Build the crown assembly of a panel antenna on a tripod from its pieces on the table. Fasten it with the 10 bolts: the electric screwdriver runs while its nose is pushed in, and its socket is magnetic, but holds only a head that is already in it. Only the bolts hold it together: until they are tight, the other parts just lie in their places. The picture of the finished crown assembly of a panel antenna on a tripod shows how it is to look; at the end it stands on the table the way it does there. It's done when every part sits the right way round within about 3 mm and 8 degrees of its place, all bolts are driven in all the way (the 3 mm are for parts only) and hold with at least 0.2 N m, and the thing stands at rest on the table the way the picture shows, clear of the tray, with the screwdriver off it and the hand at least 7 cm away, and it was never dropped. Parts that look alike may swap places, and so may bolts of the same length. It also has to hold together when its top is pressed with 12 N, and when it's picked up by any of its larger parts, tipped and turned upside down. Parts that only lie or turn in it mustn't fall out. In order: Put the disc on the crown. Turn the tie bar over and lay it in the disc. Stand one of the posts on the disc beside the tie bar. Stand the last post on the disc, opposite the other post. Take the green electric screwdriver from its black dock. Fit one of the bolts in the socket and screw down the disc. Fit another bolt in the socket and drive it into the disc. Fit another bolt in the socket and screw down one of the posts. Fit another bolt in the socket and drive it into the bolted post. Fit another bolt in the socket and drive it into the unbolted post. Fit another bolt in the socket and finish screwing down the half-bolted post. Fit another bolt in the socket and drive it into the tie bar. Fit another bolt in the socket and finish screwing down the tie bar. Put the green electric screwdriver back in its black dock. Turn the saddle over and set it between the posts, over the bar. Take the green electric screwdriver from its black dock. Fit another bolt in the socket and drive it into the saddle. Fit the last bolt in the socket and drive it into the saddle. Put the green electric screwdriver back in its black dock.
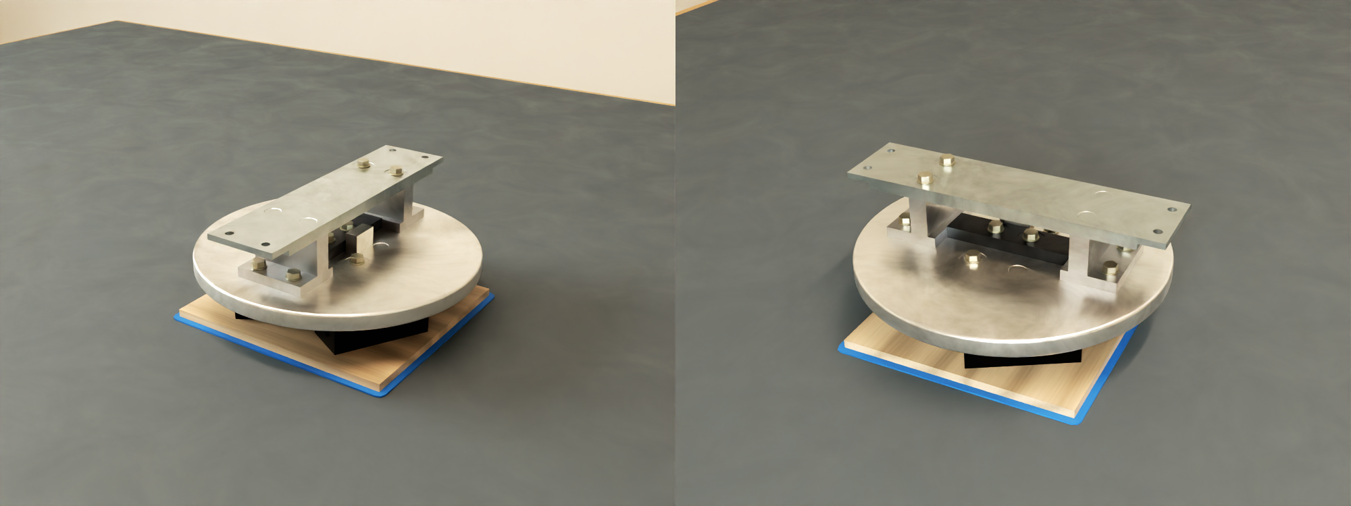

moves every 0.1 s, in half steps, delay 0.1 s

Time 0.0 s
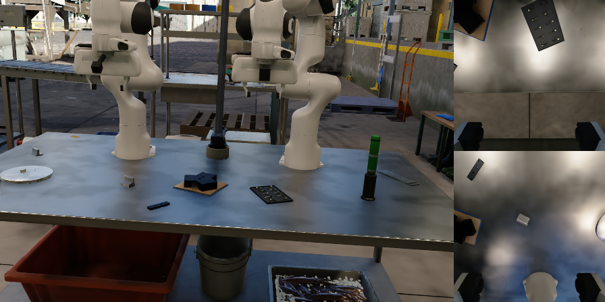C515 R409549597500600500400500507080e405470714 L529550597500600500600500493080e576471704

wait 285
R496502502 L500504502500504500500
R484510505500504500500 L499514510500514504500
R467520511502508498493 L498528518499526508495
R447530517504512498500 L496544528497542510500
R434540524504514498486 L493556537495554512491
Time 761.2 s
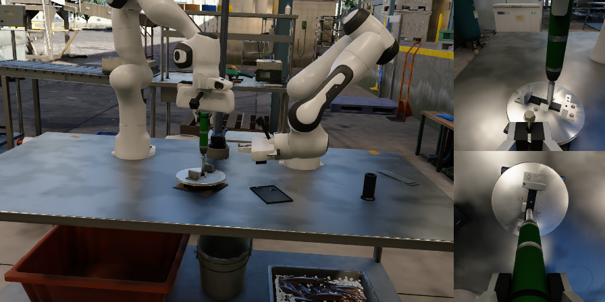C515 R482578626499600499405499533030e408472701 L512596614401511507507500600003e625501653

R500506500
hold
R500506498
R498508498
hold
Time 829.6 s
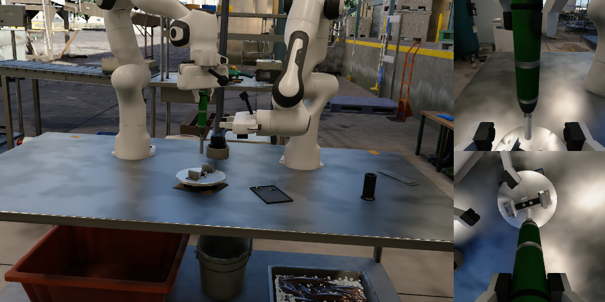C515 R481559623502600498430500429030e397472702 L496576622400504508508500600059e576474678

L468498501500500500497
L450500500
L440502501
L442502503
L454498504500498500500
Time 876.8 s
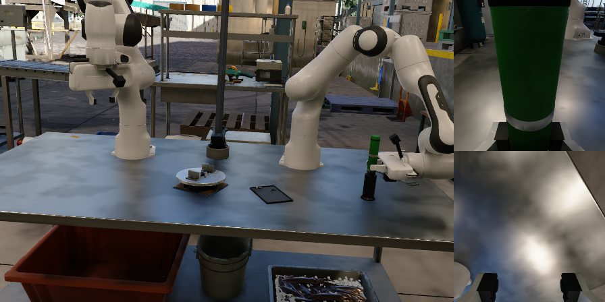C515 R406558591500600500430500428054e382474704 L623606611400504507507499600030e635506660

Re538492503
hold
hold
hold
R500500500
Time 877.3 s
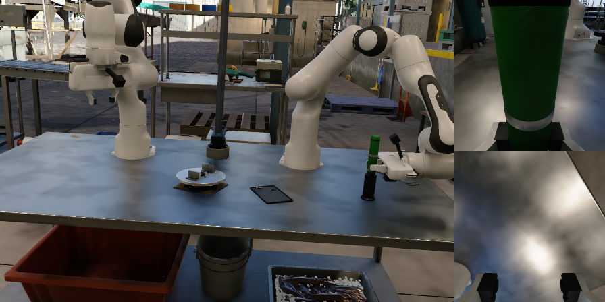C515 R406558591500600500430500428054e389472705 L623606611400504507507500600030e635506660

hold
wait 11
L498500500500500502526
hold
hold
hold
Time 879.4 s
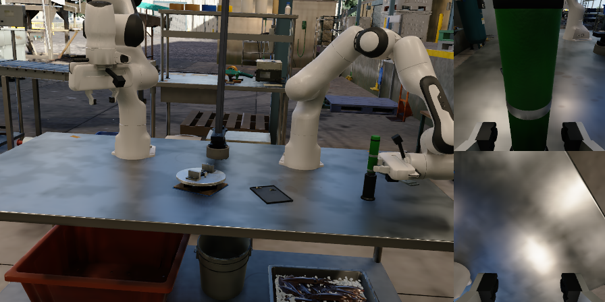C515 R406558591500600500430500428054e389472705 L625605611400504507507499600056e636507660

L571506514487500485500
L581510531477504472500
L579520555466506457500
L570524570457512443500
L563526579454518438500
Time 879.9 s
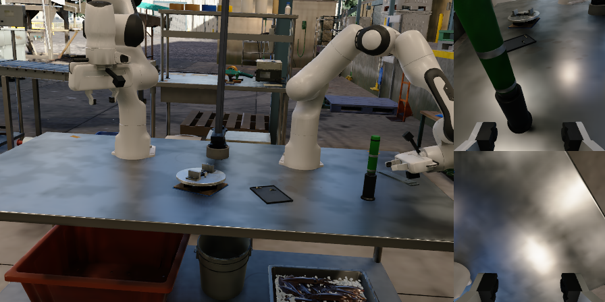C515 R406558591500600500430500428054e389472705 L644609620405529507512517598056e637504664

L557522579456522434504
L553522582458526433500
L553522580462532433500
L555524580468536433500
L557522579472538430500
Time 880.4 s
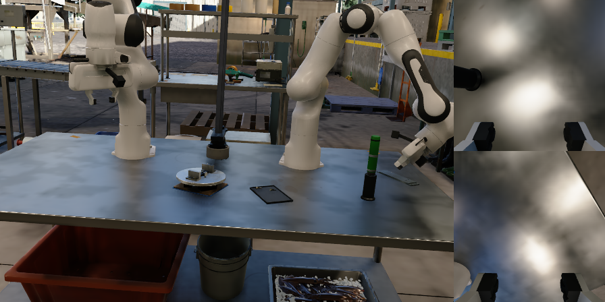C515 R406558591500600500430500428054e389472705 L660615641438578504550536579060e624486676

L559522581476542430500
L557522579482542433500
L549528574487540439500
L537532559492532451503
L519534532497518470500
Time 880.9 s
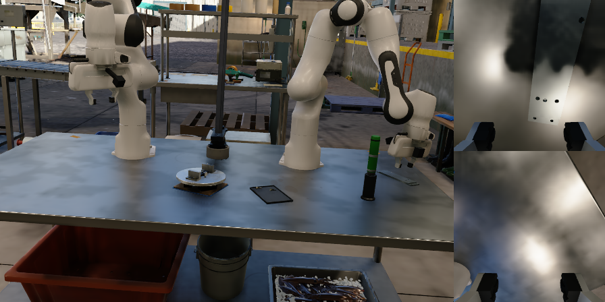C515 R406558591500600500430500428054e389472705 L674622661491600500587508548060e615479685

L505530512499506486495
L500520502
L500510500
L500502498502500500505
hold
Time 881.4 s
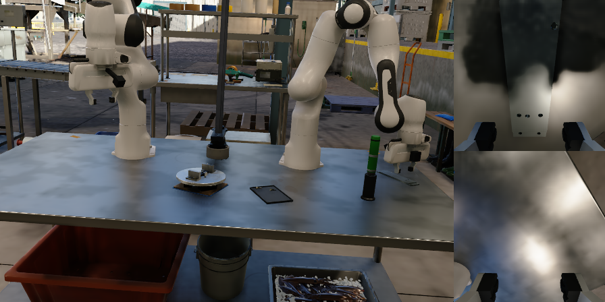C515 R406558591500600500430500428054e389472705 L676627663500600499590500543057e620481683

hold
hold
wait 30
L500506500e508504505
L500516500
L500522500
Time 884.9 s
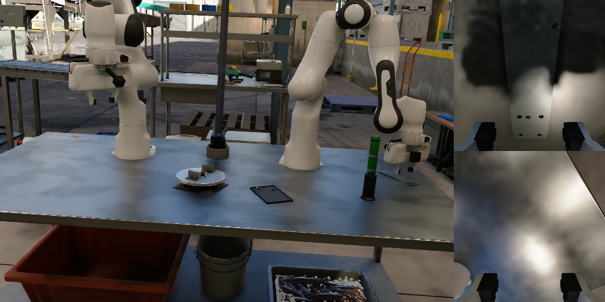C515 R406558591500600500430500428054e389472705 L676628663500600500590500543058e620482683

L502522500
L502518500
L502514500
L502510500
L500508500
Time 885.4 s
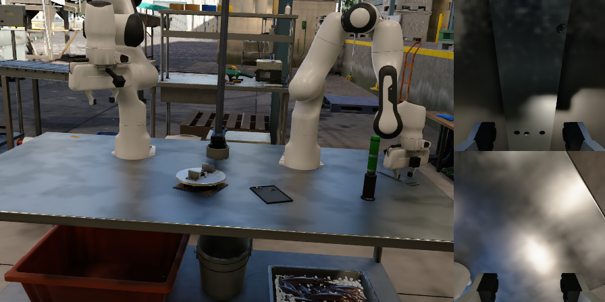C515 R406558591500600500430500428054e389472705 L676633663500600500590500543058e625485682

L500508500
L500508500
L500506500
L500502500
hold
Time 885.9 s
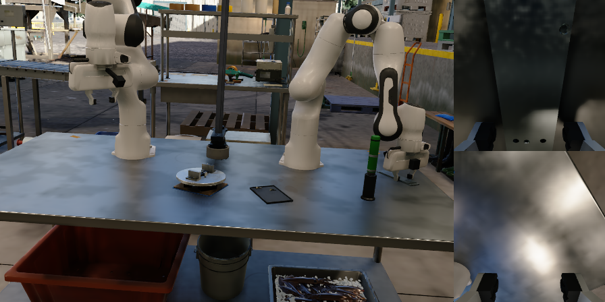C515 R406558591500600500430500428054e389472705 L676634663500600500590500543058e627486681

L500502500
hold
L500502500
L500502500
L500504502500502500460
L500502500500502500460
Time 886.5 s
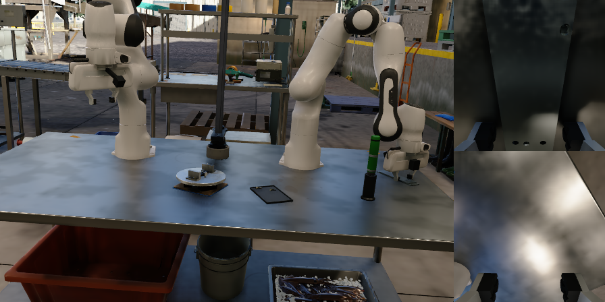C515 R406558591500600500430500428054e389472705 L676635663500600500590500543058e627487681

L500500500500500500460
L500500500500498500460
L500500500500500500460
L500500500500500500490
L500500500500500500490
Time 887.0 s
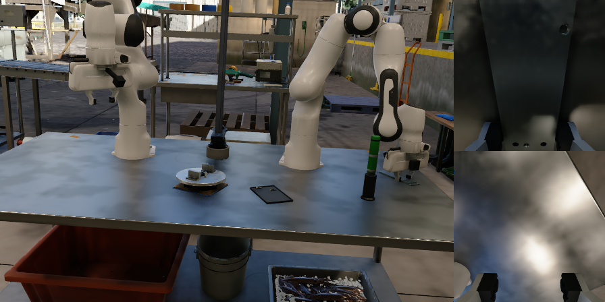C515 R406558591500600500430500428054e389472705 L676635663500600500591500543043e628487681

L500500500500500500490
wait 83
R500494500 L500494500
R502486502 L500484500
R502486502 L500470496
L501456492500498502500
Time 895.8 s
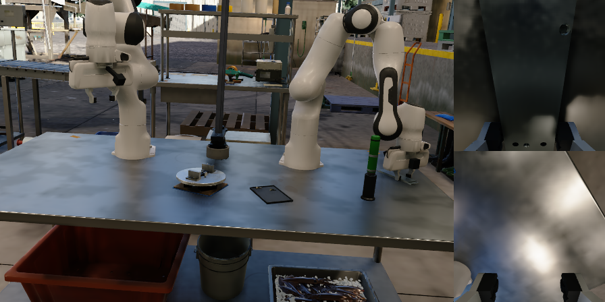C515 R406557591500600500430500428054e389472705 L676633663500600500590500543043e626486682

L498442476501494506500
L493428460501490510500
L487420445503486514500
L485418439505484516500
L480420433506484518500
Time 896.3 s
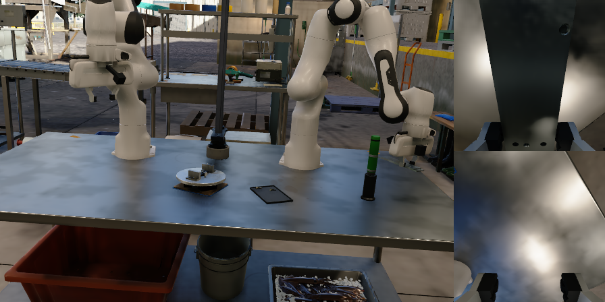C515 R406556591500600500430500428054e388472705 L674616654493600501586506551043e613478685

L478422432504484518500
L478420432504484518500
L480418427506484518500
L483416425506484520500
L484420427508484519500
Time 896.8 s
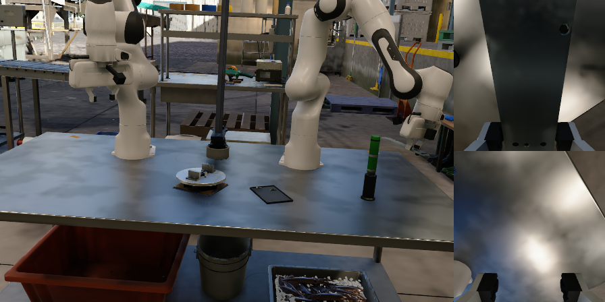C515 R406556591500600500430500428054e388472705 L669595636478597503575515564043e602474688

L482422429508482519500
L476424428508482519500
L470428426508484519500
L459436423510484519500
L445448424512482521500
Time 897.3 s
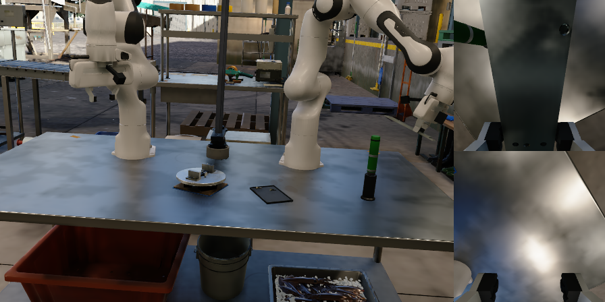C515 R406556591500600500430500428054e388472705 L662576617462592504561522576043e601474686

L432458430512482521500
L420472439512482521500
L413482443510484519500
L407492444512486519500
L403494446512486517500
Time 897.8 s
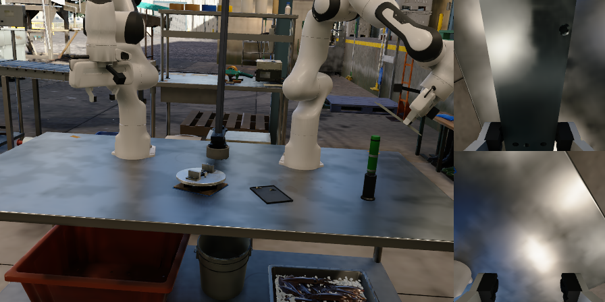C515 R406556591500600500430500428054e388472705 L643567601446584506544522587043e601475682

L399498451512486517500
L400496454512486517500
L398498461514486519500
L399500465514486519500
L397500469514486519500
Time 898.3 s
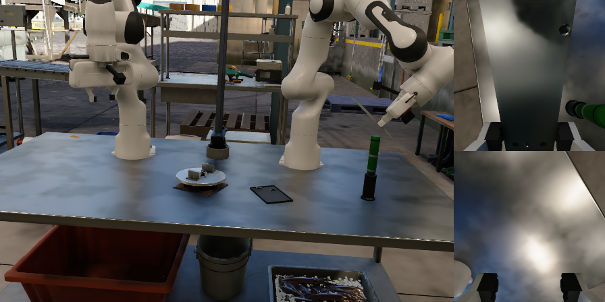C515 R406556591500600500430500428054e388472705 L616566589433574508529516594043e598475678

L395498473514488517500
L394498481515488517500
R500498500 L395498489515488517500
R504486496 L395500493515488517500
R511472487500500498500 L395500495515490517500
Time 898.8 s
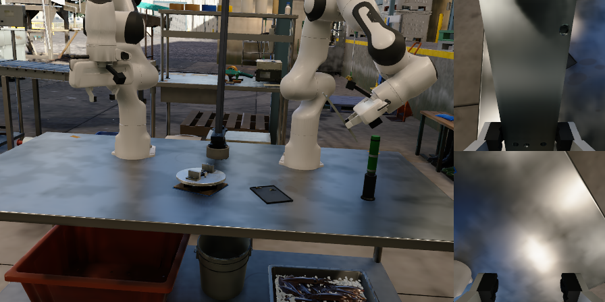C515 R406556591500600500430500428054e388472705 L589566584422562509516506599043e594475677

R531470469501500492500 L393500497515490517500
R552476451501498488504 L393498497515490517500
R567488438501496486500 L391502497517490517500
R574494431498498482500 L391506497517492517500
R583506435498496474500 L394512501517492517500
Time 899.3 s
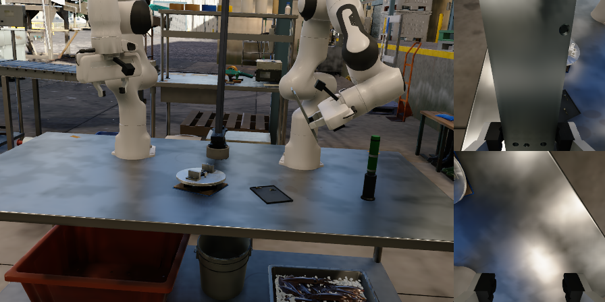C515 R418550580510600501432507427058e399472698 L561566583413549510507492599043e590475676

R588518444497496464500 L398516505517492517500
R591532464496494448500 L400520507517492517500
R591540488492492434500 L398522507517492517500e498510474
R583544507492492426504 L398522507517494517500
R578548521491492422503 L402522506517494517500
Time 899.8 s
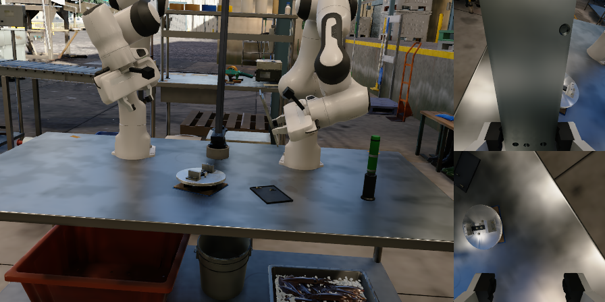C515 R442556570551586499445532423058e416477686 L533571584407534511503476597043e587477671

R573550532489494421500 L402522506517494517500
R572548538489496421500 L402524506519494516500
R572544540489498421500e525524460 L400524507519494514500
R575542536487498425503 L398524507519496514500
R579534527489500439500 L404522506517496515500
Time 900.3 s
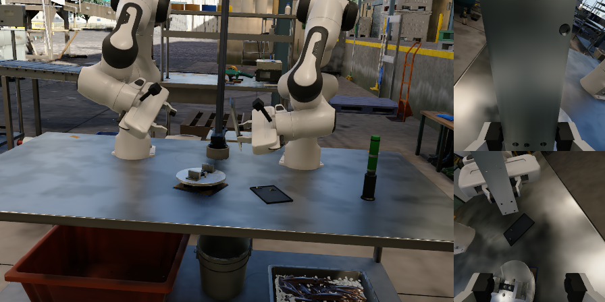C515 R462569578594534498480550416061e420481678 L507577585402519512503460592043e586482660

R576524518494500456500 L416522507515498515500
R561512511498500476500 L436518506511498511500
R541510505 L456514504508498505500
R522502502 L476508500504498504500
R510502503 L488504499
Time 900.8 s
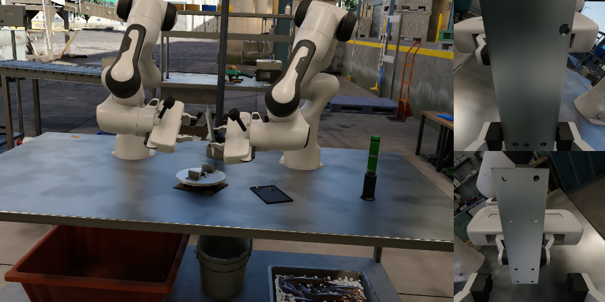C515 R478574581600508497494550413064e426487670 L489581587401508512506450586043e583489650

R502500502
hold
hold
L500500500
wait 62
R506500499
R522500500
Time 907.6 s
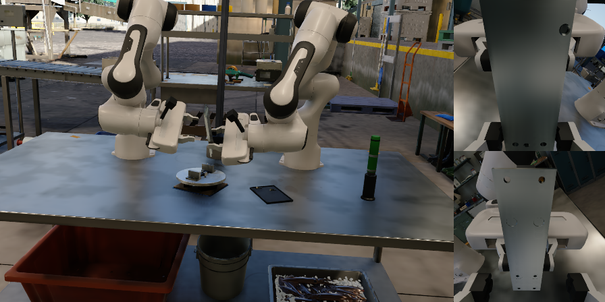C515 R479574582600508497494550414064e427487670 L489582587401507512506450586043e583490649

R534502501
R536502501500500498500
R528502500
R520500502
R514500503
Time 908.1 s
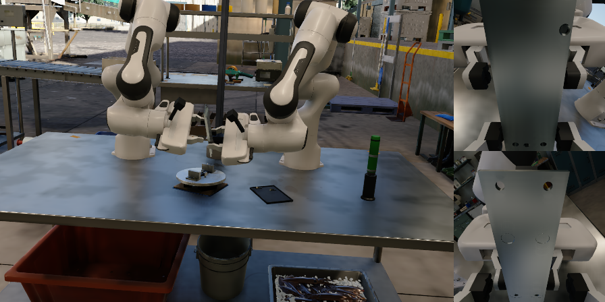C515 R486574582600507497494550414064e429488670 L489582587401507512506450586043e583490649

R514500503
R514500501
R510500501
R504500500
hold
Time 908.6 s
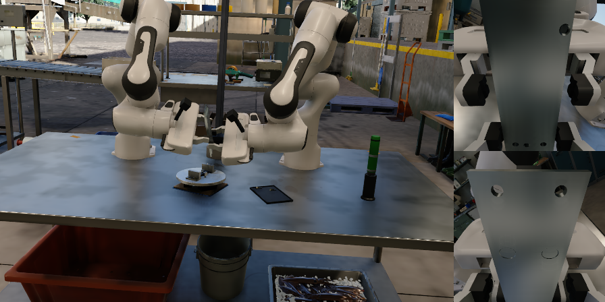C515 R489574582600507497494550414064e430488671 L489582587401507512506450586043e583490649

R500500500500500500460
R500500500500500500460
R500500500500500500460
hold
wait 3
R500500500500500500460
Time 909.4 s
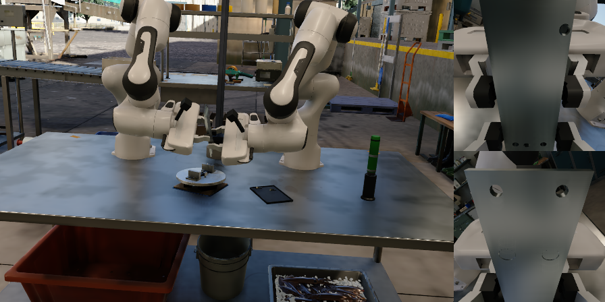C515 R490574582600507497494550414044e430488671 L489582587401507512506450586043e583490649

R498500500500500500490
R500500500500500500490
R500500498500500500490
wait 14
L500500502500500500514
L500500502500500500512
hold
hold
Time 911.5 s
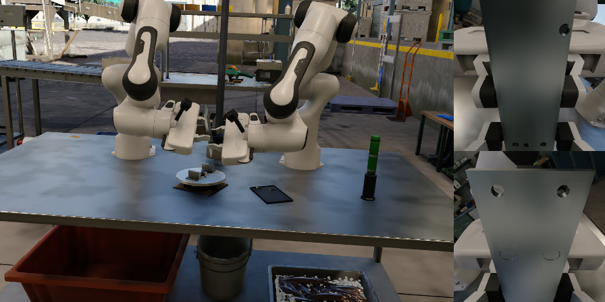C515 R490574582600507497494550414043e430488671 L489582587401507512506450586044e583490649

L502500500
L512500499
L524498498
L536498495
L542498494
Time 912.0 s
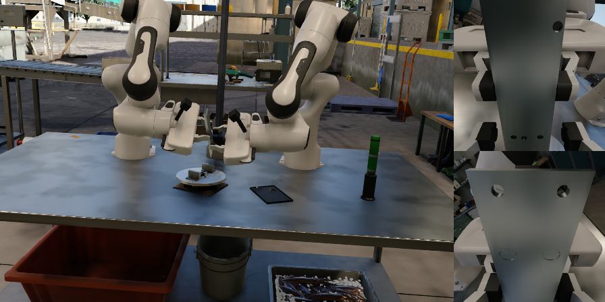C515 R489574582600507497494550414043e430489671 L491582587401507512506450586055e583489649

L538500495
L528498498
L516498499
L508500499
hold
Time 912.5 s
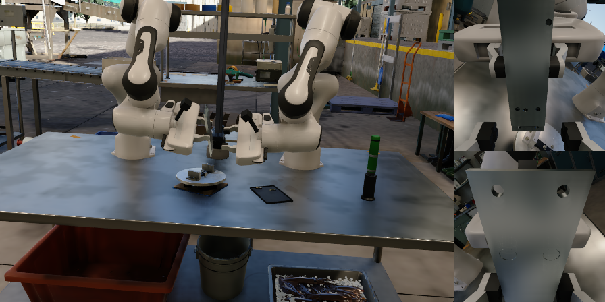C515 R489574582600507497494550414043e430489671 L499581586401507511506450586055e586488651

L500502500
hold
hold
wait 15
R500500502502500502500 L500498500
R501506510511500509500 L500490500
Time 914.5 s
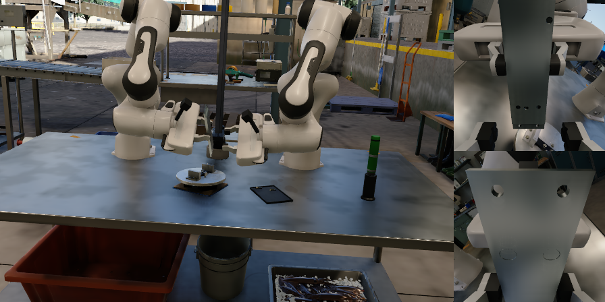C515 R490574582600507497494550414043e430489671 L499581586401507512506450586055e586488651

R502514520522502518500 L500480500498500498500
R502524528535504531500 L504466498495500494500
R503534538546506540500 L514462499491502489500
R504538546552512548500e502476546 L532474499476504472500
R502542550555518553500 L550496500462508453500
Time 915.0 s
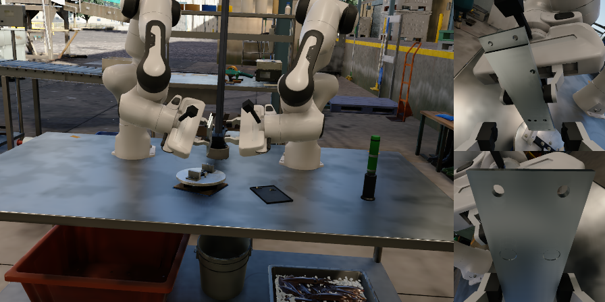C515 R490580589595531499476570433043e429485676 L502575586402515512504454589055e585484657

R502542550555522557500 L560512497453514444500
R500544548553526558500 L566526494453518440500
R502544548549530556500 L568532494457524440500
R502544546543534556500 L568534496459526439500
R502542548539536557500e526500526 L566534496463530439500
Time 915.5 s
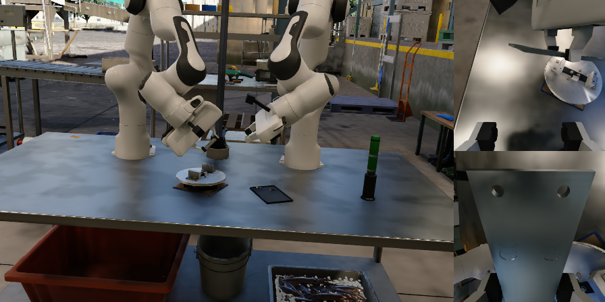C515 R490592602569573505429568482043e430480686 L518580585424564510506492600055e580476672

R500542548535538555500 L566528496467532439500
R500544548529540554500 L566528498473534440500
R500544546525542554500e542512524 L566530500475536440500
R502548546521540554500 L564530502479536442500
R500552542516538551500 L557526505483536445500
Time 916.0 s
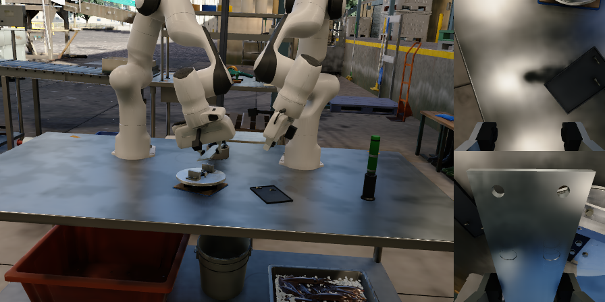C515 R490603614529595511408524529043e438482692 L536587584469595504537508593055e577474677

R499548530511528537500 L547520504490530455500
R499538514506514518500 L534514501493520466500
R500524502 L520508498496510480500
R500510500500502500500 L508504499
L502502500500502498500
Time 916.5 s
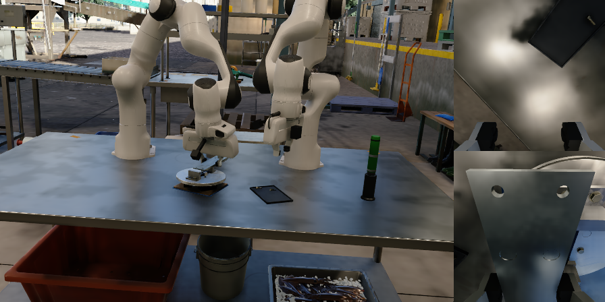C515 R490613619509598515411501546043e449487695 L545591584499600500556500583055e577474677

R500498500
hold
hold
hold
R500500500
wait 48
R498500500
R489500507
R475502512
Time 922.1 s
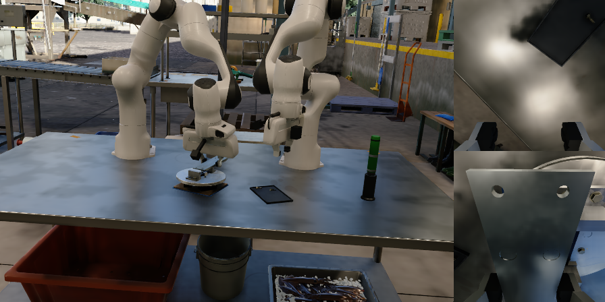C515 R490613619509598515411501546043e449488695 L545591584500600500556500583055e577474677

R464504519498500502500
R460508522
R469512517
R483516510e508504503
R494514505
